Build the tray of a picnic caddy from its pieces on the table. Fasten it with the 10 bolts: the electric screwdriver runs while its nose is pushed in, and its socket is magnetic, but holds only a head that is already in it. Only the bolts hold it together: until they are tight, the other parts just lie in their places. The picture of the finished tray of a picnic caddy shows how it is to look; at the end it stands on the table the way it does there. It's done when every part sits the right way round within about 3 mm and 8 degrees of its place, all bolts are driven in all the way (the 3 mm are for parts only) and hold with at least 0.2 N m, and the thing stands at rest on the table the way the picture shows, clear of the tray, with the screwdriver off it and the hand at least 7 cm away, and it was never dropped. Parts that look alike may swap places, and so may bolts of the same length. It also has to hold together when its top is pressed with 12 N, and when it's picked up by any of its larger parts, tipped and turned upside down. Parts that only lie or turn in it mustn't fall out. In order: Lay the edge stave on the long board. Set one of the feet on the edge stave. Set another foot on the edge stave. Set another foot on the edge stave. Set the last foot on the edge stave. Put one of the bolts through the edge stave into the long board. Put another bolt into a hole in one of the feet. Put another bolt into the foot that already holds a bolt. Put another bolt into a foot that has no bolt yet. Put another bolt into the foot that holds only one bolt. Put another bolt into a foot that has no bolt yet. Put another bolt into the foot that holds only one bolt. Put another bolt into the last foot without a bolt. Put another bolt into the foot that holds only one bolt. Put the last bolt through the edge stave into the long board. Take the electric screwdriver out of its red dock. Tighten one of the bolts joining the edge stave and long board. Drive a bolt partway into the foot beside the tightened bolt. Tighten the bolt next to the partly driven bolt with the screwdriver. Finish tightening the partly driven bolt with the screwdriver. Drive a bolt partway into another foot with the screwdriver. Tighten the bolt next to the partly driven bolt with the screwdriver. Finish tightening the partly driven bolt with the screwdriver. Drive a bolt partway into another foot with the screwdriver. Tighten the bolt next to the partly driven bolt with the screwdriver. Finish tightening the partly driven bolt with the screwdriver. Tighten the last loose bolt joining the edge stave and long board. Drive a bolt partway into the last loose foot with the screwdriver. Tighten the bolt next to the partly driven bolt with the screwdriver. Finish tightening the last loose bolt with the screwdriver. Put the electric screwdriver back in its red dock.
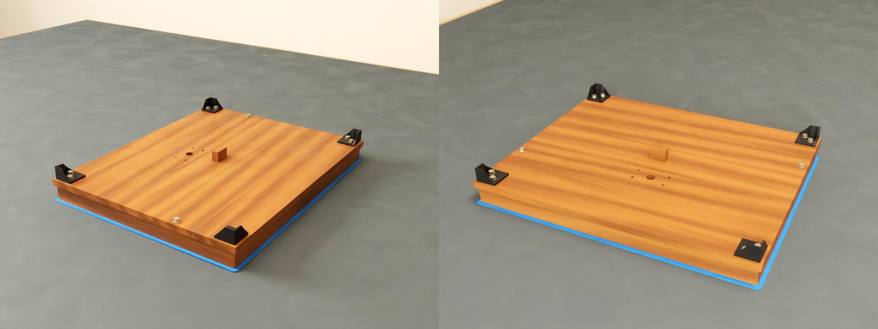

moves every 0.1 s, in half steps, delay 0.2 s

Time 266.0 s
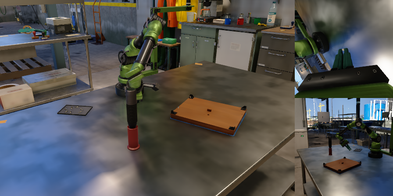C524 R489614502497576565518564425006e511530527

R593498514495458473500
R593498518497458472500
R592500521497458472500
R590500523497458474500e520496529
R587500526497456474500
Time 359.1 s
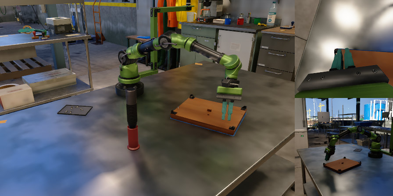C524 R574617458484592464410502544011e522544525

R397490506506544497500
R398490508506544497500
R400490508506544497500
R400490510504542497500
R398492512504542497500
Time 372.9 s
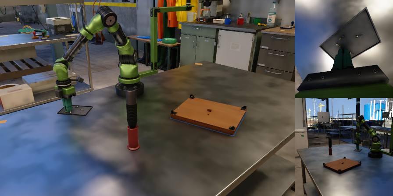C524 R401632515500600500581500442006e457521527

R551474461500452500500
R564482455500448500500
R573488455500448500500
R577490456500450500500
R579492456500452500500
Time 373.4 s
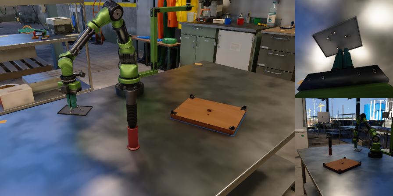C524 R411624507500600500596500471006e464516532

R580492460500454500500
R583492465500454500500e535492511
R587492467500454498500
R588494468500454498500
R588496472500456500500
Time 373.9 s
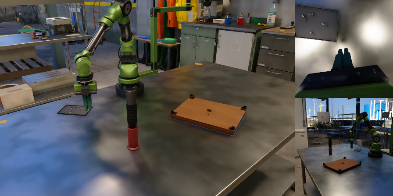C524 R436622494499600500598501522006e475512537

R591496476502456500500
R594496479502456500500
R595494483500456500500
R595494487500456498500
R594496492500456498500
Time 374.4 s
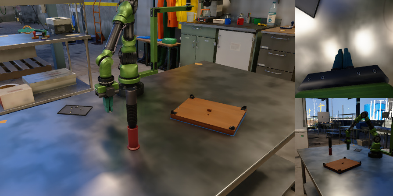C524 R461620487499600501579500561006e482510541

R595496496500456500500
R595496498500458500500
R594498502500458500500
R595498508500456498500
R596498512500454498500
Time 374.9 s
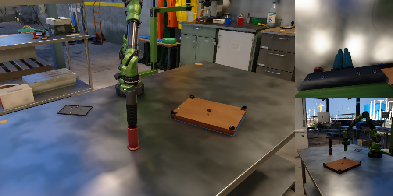C524 R488619486499600501547500588006e489510543

R594500514500454500500
R593502516502456500500
R592500521502454500500
R591500525500452498500
R589502527500452498500
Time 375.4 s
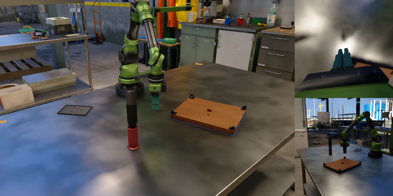C524 R512619489499600501510500600006e494511544

R585504530500452500500
R581508531500452500500
R571512529502452498500
R556516524502458498500e528512499
R536524515500472500500
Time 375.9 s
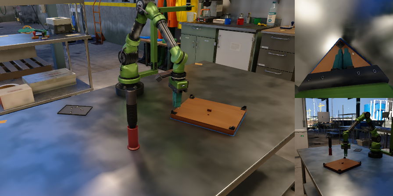C524 R538620498499600500459499591006e502514544

R516528507500484500500
R505518503500492498500
R500508502
R500504500
R500504500
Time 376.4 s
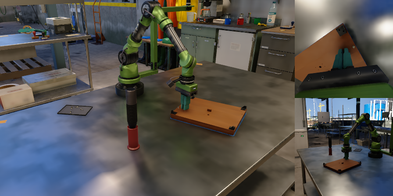C524 R545626501499600501442499582006e506516543

R500504500
hold
R500502500
hold
hold
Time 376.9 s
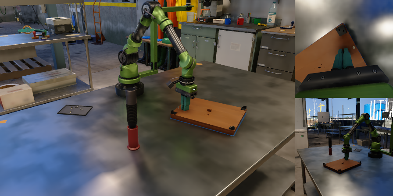C524 R545627501499600500442499582006e507517543

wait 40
R500500500500500502515
R500500500500500502505
R500502500500500500500
hold
hold
hold
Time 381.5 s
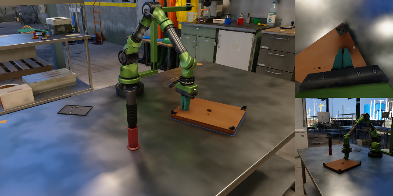C524 R545627500499600501442499582011e507517543

R500494500
R500474502502500498500
R504454501504498491500
R511446506516496477500
R517448513526496466500
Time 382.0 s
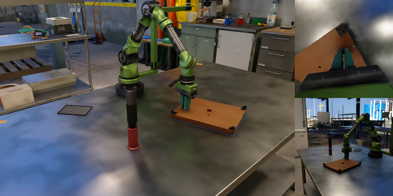C524 R545625501500600501442499582011e506516543

R517466515527494462500
R516488511524494465500
R511514506518498476500
R505530503510498488500
R500524502
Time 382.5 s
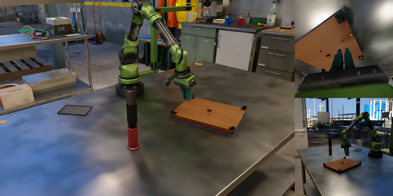C524 R548614503527594521438500579011e495513540

R500510502
R500504500
hold
hold
hold
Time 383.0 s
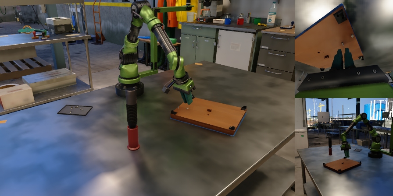C524 R549619504532591525438500578011e494516535

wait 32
R500500500502500498500
R500502498511500486500
R498504498525500471500
R497506496531500463500
R497506496531498461500
R497506496531498459500
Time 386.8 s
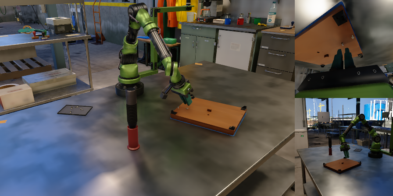C524 R549620504544582536438499578011e491518530

R497506496529500462500
R497510496523500471500
R498514498513500483500
R500514500507500493500e482526481
R500510500
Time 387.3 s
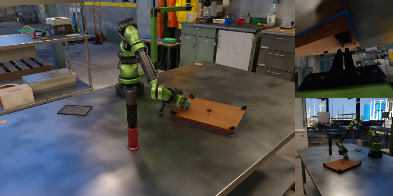C524 R548622503566552554437500577011e480533513

hold
R500504500500500500489
hold
hold
hold
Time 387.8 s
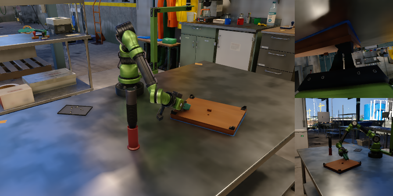C524 R548624503567550555437500577011e477537510

hold
hold
hold
hold
hold
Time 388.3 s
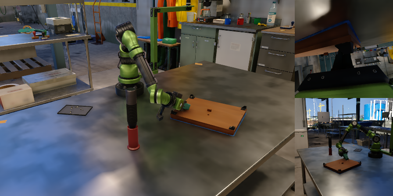C524 R548624503567550555437500577006e477537510

hold
hold
hold
hold
hold
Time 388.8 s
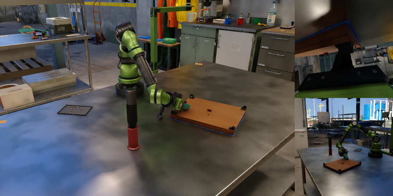C524 R548624503567550555437500577006e477537510

hold
hold
hold
hold
hold
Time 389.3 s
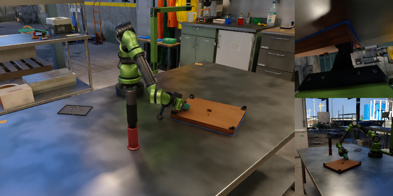C524 R548624503567550555437500577006e477537510

hold
hold
hold
hold
hold
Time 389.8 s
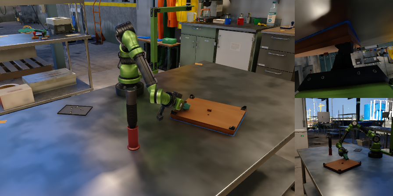C524 R548624503567550555437500577006e477537510

hold
hold
hold
hold
hold
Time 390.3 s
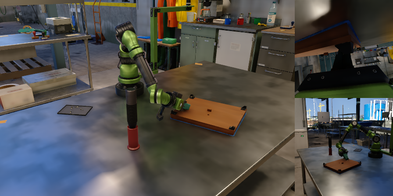C524 R548624503567550555437500577006e477537510

R500500500
R500484500498500502500
R500464500497500505500
R498456498487502517500
R493458497476504533500
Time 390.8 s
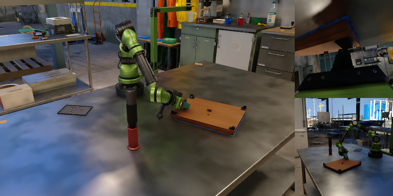C524 R548620503566552554437500577006e478533513

R489468496470504543500
R485478495466504545500
R484486493466504545500
R484490493468504545500
R484494493470504545500
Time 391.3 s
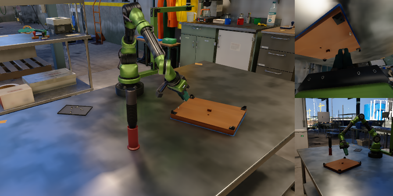C524 R545612501542585532440499580006e486515533

R484498493470504545500
R484502493470504545500
R484504491472504544500
R486506491472504546500
R486512493470504547500
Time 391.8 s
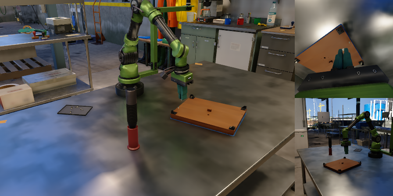C524 R541612500507600507444498583006e494511544

R487520494472504544500
R489524496475504540500
R491532498483502528500
R496538499491500516500
R498528500
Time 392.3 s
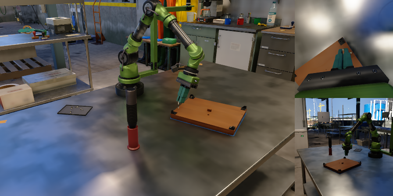C524 R538616498467593483448497585006e508515548

R500514500498500502500
hold
hold
hold
hold
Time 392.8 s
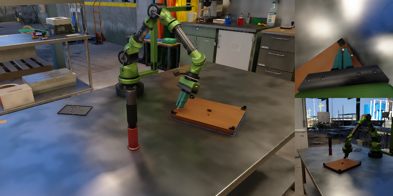C524 R537621498462591480448497585006e514519547

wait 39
R498500500
R489502494
R479506486
R477510486
R484510491
R493510495
R498508498
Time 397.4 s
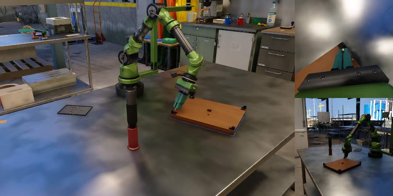C524 R534623496462591481448497585006e513518546

R500506500
R500504500
hold
R500502500
hold
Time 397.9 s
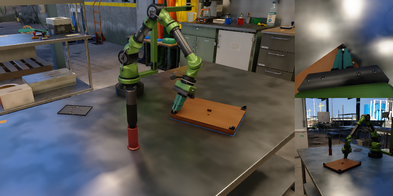C524 R533625495462591481448497585006e513519545

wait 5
R500500500500500500514
R500500500500500500505
hold
hold
hold
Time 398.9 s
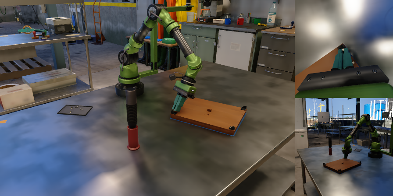C524 R533625495462591481448497585009e513519545

hold
hold
hold
hold
hold
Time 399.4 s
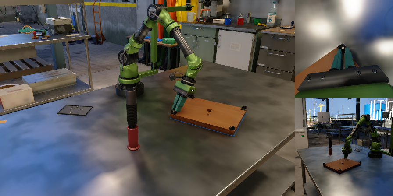C524 R533625495462591481448497585011e513519545

hold
hold
hold
hold
hold
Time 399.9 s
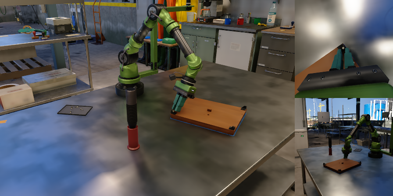C524 R533625495462591481448497585011e513519545

hold
hold
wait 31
R498488498500504498500
R493470497497510496500
R478466494491526496500
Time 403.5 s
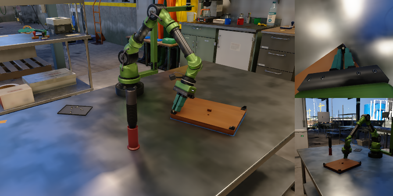C524 R533624495463591481449497586011e512519545

R459474488484542493500
R446484482482552489500
R435490482482556489503
R429492483482554489500
R427494484482554491500
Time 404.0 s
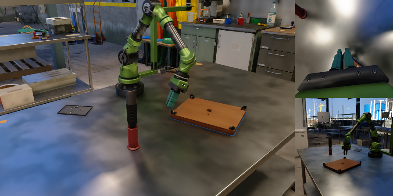C524 R521618491463591483486513598011e506514547

R424494486482554491500
R420496489480552492503
R419496492480552492494
R420498495482552493500
R418498498482554493500
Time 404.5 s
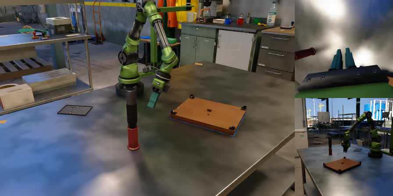C524 R501616488463592485533528590014e500511549

R416498500482554493500
R415500504482552493500
R414500511482552493500
R415500513482552493500
R417500514483552495500
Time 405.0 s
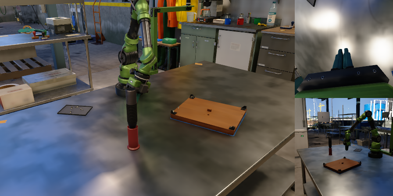C524 R478616488463592488574537557006e493509550

R418502516481552496500
R418502520481552496500
R419502524483552495500
R420502528483552495500
R422502530481552496500
